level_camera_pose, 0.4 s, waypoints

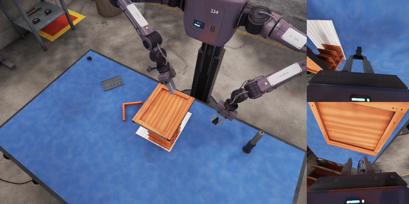R 74 892 687, 37 84 -39, 32 27 91, 35. L 311 1044 570, -44 87 -23, 76 23 -61, 29. Base. Camera 1186, -3 83 56, 100 4 0
R518723422537584461532527591035 L578761392456587477576523439029 B500500500

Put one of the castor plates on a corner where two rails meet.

R515725409555561443529551581035 L559749388443579475582553480000
